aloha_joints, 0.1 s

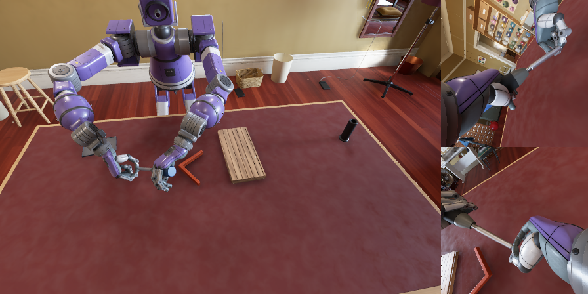R joints 119 44 -102 73 121 -40 56, 648 -123 91, -16 85 -51, 82 -18 -55, 0, tips 18 41 105, 19 54 107, 6 45 63, -10 43 56. L joints 105 10 -57 49 72 -43 -47, 769 -10 141, 51 -5 -86, -38 89 -27, 0, tips 19 -67 115, 22 -75 125, 5 -43 121, -13 -61 121. Torso joints 331. Base. Camera 1219 94 789, -67 11 -73, 15 99 2
[1.838, 0.180, -0.993, 0.855, 1.248, -0.742, -0.824, 0.00, 0.019, -0.067, 0.115, 0.022, -0.075, 0.125, 0.005, -0.043, 0.121, -0.013, -0.061, 0.121, 2.072, 0.760, -1.773, 1.268, 2.113, -0.699, 0.985, 0.00, 0.018, 0.041, 0.105, 0.019, 0.054, 0.107, 0.006, 0.045, 0.063, -0.010, 0.043, 0.056, 0.331, 0.000, 0.000, 0.000]

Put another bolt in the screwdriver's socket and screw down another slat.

[1.838, 0.183, -0.994, 0.861, 1.247, -0.745, -0.821, 0.00, 0.021, -0.093, 0.094, 0.022, -0.065, 0.124, 0.005, -0.036, 0.117, -0.013, -0.061, 0.121, 1.997, 0.695, -1.665, 1.077, 2.267, -0.893, 0.798, 0.00, 0.018, 0.046, 0.103, 0.020, 0.049, 0.105, 0.006, 0.045, 0.062, -0.010, 0.043, 0.056, 0.331, 0.000, 0.000, 0.000]
